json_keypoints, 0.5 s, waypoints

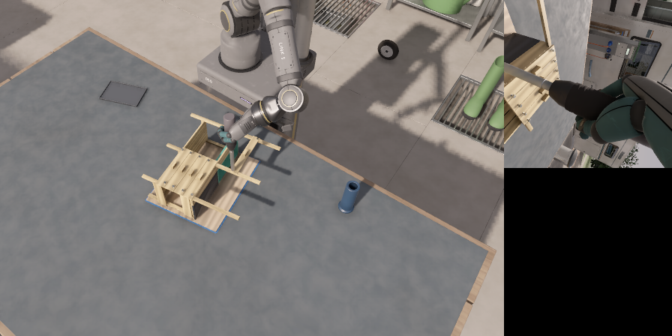R 403 211 260, -3 -80 -60, 100 -1 -4, 0, tips 13 41 102, 18 45 102, 4 35 102. Base. Camera 972 724 1138, -48 -35 -81, -60 80 1
{"arm": {"points": [406.5, 306.6, 331.7, 392.9, 210.7, 260.3, 412.9, 210.5, 259.5], "thumb": [12.6, 40.7, 102.2], "index": [17.7, 45.0, 102.2], "middle": [4.1, 34.9, 102.3]}, "base": [0.0, 0.0, 0.000]}

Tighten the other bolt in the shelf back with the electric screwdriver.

{"arm": {"points": [405.1, 301.4, 333.9, 391.3, 211.7, 254.8, 411.4, 211.5, 254.0], "thumb": [17.3, 65.5, 87.3], "index": [16.7, 27.0, 92.2], "middle": [3.8, 34.0, 102.7]}, "base": [0.1, 0.2, 0.000]}
